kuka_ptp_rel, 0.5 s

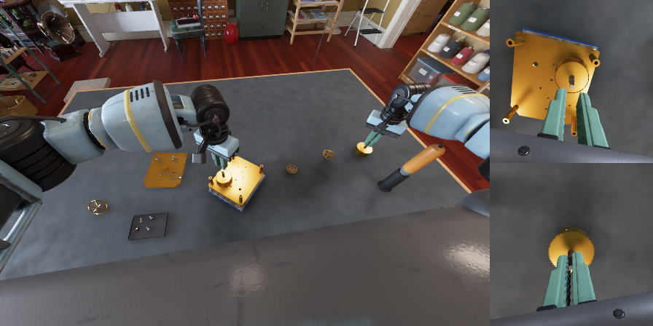R joints 91 56 -82 52 -94 76 -140, 543 -567 73, 0 -1 -100, 70 72 0, 5. L joints 103 14 -90 90 -98 87 -145, 477 13 149, 0 -1 -100, 66 75 -1, 14. Torso joints 449. Camera 160 -11 593, 57 -9 -82, -15 -99 0

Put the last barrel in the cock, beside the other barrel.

R: PTP_REL {A1 1.64, A2 0.97, A3 0.34, A4 1.52, A5 -0.32, A6 2.03, A7 0.56}
R: GRIP(0.4)
L: PTP_REL {A1 -0.01, A2 -0.03, A3 0.00, A4 -0.06, A5 0.01, A6 0.00, A7 -0.03}
